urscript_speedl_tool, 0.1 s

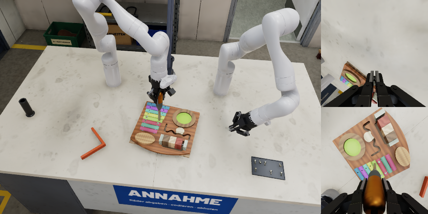R -5 902 847, 1 100 0, -73 1 -69, 34. L 361 1021 755, -48 85 23, 28 40 -87, 4. Camera 1103, 0 75 66, 100 0 0

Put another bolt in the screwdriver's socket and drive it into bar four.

speedl(in_tool([0.000, 0.000, 0.000, 0.00, 0.00, 0.00]), a=5) # right
rq_move(255) # right
speedl(in_tool([-0.031, -0.109, 0.071, 0.28, -0.20, 0.55]), a=5) # left
rq_move(255) # left
